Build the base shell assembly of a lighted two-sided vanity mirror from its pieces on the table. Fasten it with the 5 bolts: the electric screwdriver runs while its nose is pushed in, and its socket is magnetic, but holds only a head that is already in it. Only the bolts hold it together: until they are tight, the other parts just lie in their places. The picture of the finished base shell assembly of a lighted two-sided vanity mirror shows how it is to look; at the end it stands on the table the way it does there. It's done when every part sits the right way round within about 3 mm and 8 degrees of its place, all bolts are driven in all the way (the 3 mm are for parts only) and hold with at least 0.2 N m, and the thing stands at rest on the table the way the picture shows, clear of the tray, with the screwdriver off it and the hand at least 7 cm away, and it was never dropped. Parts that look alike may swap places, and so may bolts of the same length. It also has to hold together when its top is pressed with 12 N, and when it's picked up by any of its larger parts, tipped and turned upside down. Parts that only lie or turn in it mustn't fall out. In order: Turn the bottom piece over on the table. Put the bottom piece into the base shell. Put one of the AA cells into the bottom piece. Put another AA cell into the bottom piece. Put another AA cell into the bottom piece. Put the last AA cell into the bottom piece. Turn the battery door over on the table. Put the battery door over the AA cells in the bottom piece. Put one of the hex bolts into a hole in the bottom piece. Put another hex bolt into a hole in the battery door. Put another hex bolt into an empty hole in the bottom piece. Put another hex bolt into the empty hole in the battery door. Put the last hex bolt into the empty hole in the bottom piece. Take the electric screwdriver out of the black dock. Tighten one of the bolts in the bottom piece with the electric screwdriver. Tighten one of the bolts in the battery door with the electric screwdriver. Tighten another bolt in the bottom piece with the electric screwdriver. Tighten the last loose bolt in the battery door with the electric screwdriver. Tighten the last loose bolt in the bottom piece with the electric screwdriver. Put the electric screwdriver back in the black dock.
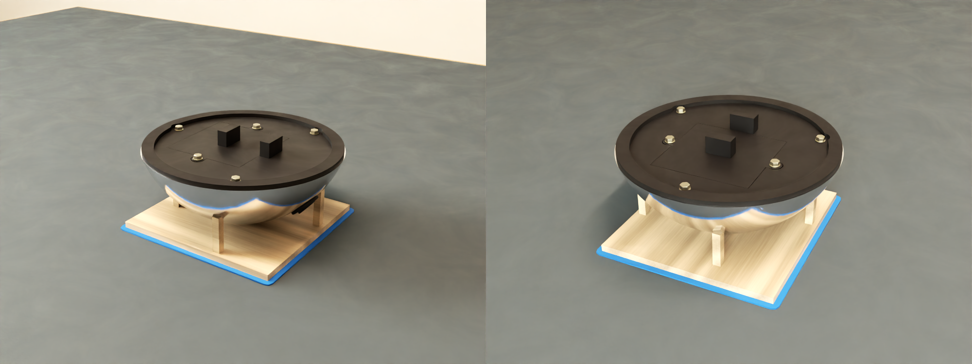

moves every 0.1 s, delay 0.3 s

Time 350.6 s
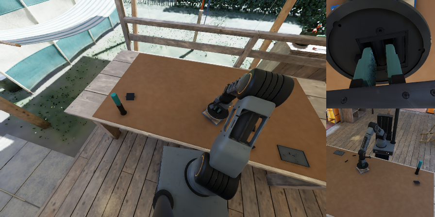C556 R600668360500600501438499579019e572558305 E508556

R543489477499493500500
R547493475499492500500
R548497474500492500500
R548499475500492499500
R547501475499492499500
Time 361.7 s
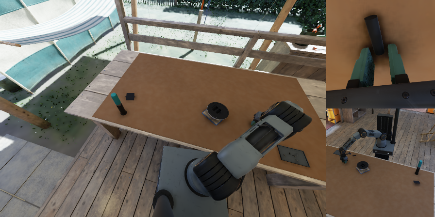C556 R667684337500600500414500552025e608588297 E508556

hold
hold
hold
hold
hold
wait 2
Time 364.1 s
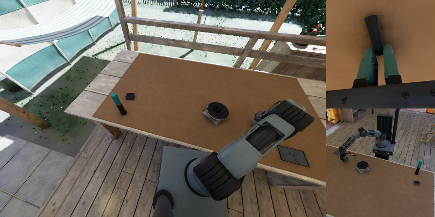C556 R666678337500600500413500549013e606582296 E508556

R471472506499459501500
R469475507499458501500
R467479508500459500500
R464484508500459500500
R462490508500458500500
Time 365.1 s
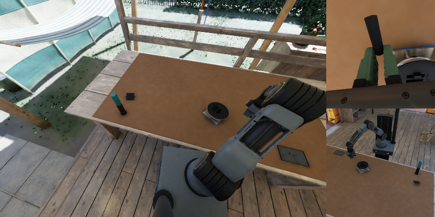C556 R634656344500600500435500424013e584557294 E508556

R458502508500458500500
R459505508500459500500
R462507508500461500500
R466508508500464500500
R471508507500469500500
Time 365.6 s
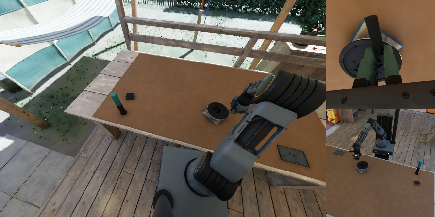C556 R612657348500600500505500400013e574552295 E508556

R477508505500475501500
R484508503500483501500
R490508502500490500500
R496508501500496500500
R499507500
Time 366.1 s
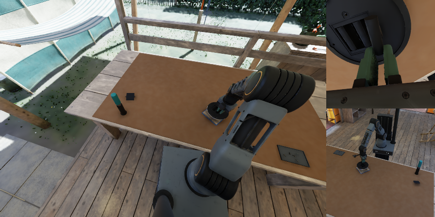C556 R597661351500600500557500418013e569552298 E508556

hold
hold
hold
hold
hold
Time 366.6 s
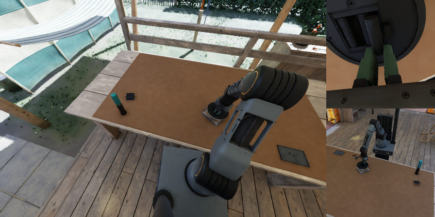C556 R595664352500600500562500422013e569553299 E508556

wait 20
R499502500498500502500
R499504500497500504500
R499505500496500505500
R499504500497500504500
R500504500
R500504500499500501500
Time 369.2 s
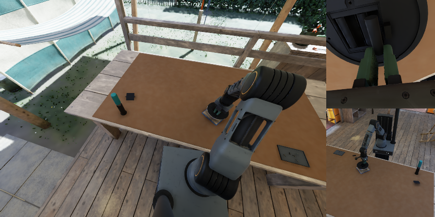C556 R595665352495600496562500421013e570554301 E508556

R500505500
R500504500500500500500
R501503500501500499500
R501502500502500498500
R501502500502500497500
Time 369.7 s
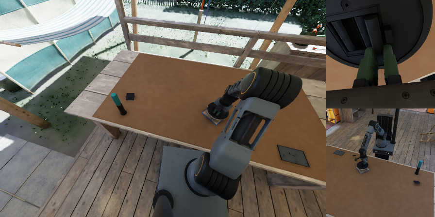C556 R595667352493600495562500421013e571556303 E508556

R500501501503500497500
R500502501503500496500
R500502500503500496500
hold
hold
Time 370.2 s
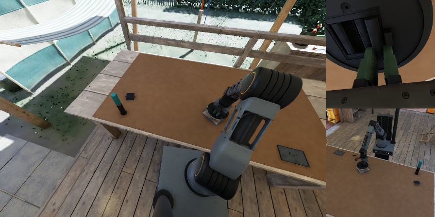C556 R595668352498600499562500421013e570555302 E508556

hold
hold
hold
hold
R500500500500500500514
R500500500500500500506
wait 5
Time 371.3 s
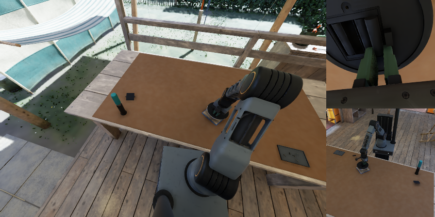C556 R595669352500600500562500421019e570555302 E508556

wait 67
R500498500
R501490499
R503483496500504500500
R507483491500515500500
R512487485500527500500
R516490480500536500500
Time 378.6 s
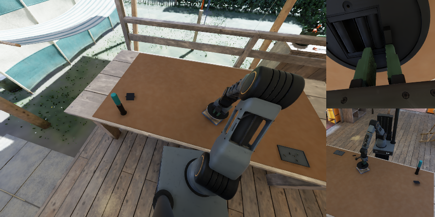C556 R596665351500600500560500420019e569553300 E508556

R518493475500541501500
R519496474500542501500
R520497474499542500500
R520497474499542500500
R520498474500542500500
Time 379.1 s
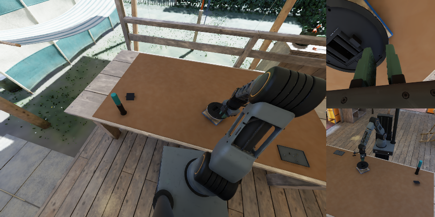C556 R604660341499600501502501400019e571549292 E508556

R520499475500542500500
R519500475499541500500
R519500475499541500500
R519500474500542500500
R520501475500542500500
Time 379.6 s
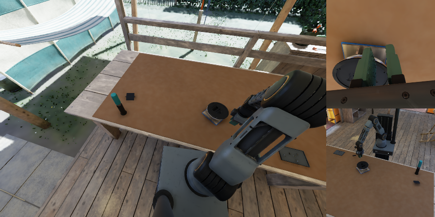C556 R614660327499600500433500426019e575547286 E508556

R520503476500542500500
R520505476499542500500
R518506475499542500529
R518507476499542500500
R518509476500542500500
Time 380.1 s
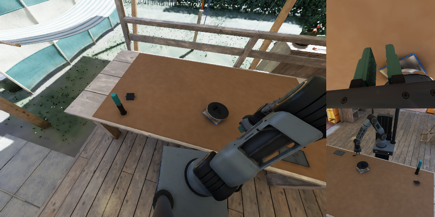C556 R624661315499600501400499493019e580547281 E508556

R518512477500542499500
R517513478500542499500
R515514481500539500500
R514513483500535500500
R511512485499529500500
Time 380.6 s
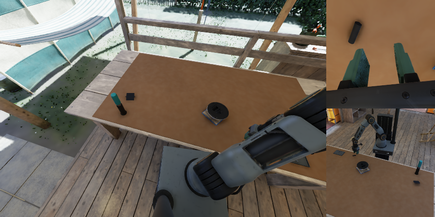C556 R634666302500600500423500564048e587550277 E508556

R509509489499522500500
R506507493500515500500
R504504495500509500500
R501502498500504500500
R500500500
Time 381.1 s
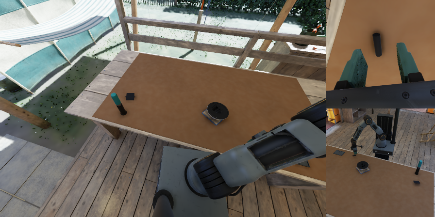C556 R639671295499600500461500592048e593554275 E508556

hold
hold
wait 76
R502503500500501500477
R504510501
R506516502500501500500
